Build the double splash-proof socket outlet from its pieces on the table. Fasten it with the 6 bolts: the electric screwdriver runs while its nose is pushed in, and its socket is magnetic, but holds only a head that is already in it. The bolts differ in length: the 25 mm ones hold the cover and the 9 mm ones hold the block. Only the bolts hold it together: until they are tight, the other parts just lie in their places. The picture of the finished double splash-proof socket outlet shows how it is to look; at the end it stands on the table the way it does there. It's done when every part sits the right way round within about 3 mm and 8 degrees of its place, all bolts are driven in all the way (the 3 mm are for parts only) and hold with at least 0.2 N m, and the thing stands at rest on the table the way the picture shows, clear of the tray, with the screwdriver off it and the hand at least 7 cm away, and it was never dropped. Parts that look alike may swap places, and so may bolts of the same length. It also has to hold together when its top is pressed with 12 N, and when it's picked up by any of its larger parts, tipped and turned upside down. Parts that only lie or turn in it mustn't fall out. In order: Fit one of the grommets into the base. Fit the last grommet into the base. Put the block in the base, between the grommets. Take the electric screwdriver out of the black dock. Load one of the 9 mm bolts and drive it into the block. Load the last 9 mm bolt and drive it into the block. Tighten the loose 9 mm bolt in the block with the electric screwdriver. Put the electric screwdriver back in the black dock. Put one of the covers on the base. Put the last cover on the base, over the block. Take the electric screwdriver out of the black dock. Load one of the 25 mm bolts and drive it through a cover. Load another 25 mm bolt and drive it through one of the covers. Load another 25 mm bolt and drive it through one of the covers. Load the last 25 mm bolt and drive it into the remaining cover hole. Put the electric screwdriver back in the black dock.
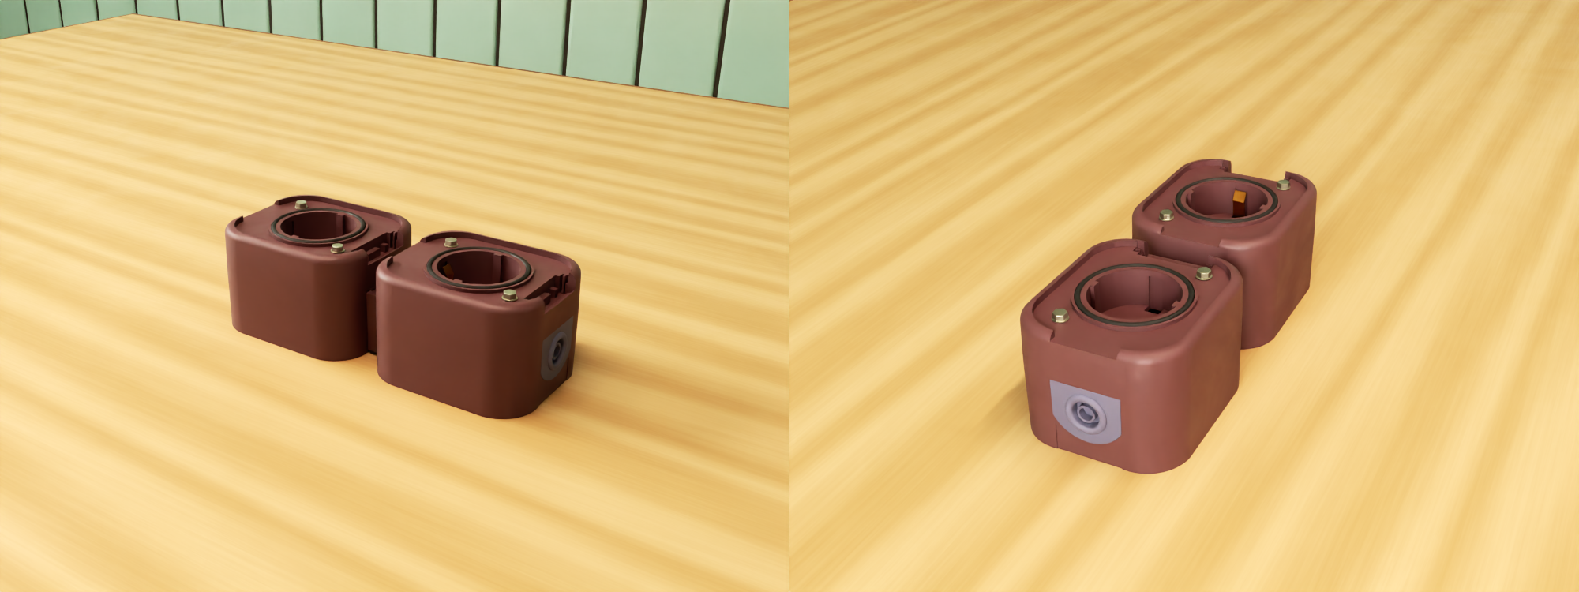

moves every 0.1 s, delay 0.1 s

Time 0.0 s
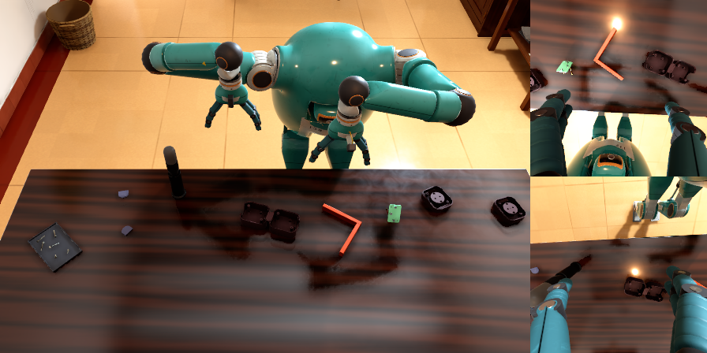C550 R476727494500600500600500501126t500425646i512574647m488574647e419699533 L551727461500600500400500499126t500575645i512426647m488426647e622690472

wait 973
R500498500 L500498500
R500491501 L500490501
R500482501499500500500e500480505 L500481501499500500500
R500475501e500467509 L500474501
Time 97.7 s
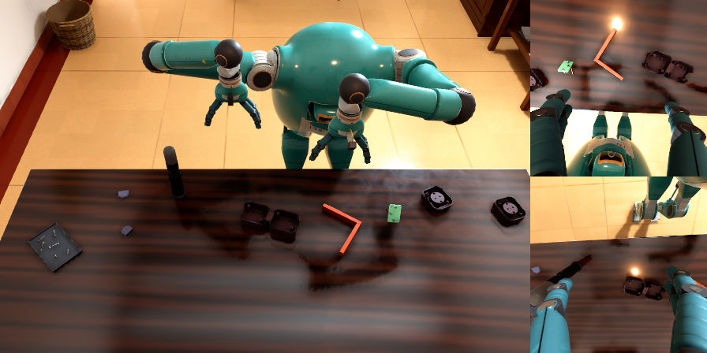C550 R476725494500600500600500501126t500425646i512574647m488574647e420698533 L551724461499600500400499498126t500575645i512426647m488426647e621690472

R500472501499500500500e500459511 L500471501499500500500e497479503
R500474501e500457513 L500475500e497483503
R500480499e501457514 L500480499
R500491497502500500500e502460513 L500489499501500500500
